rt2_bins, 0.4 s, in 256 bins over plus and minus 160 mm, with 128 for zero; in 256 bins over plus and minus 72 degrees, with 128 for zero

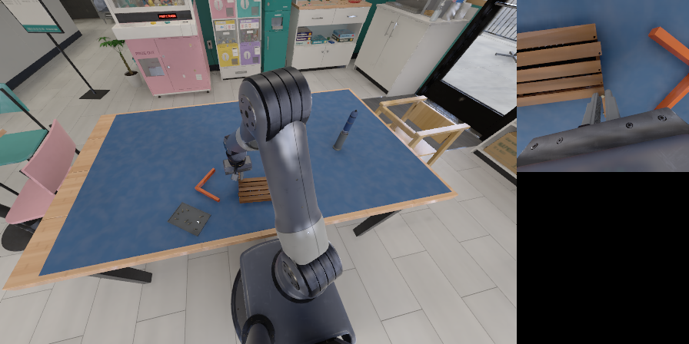R 473 133 43, 6 3 -100, -6 100 3, 11. Base. Camera 13 139 687, 59 -12 -80, -20 -98 0

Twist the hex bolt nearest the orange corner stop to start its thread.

0 127 128 127 130 125 128 229 128 128 128
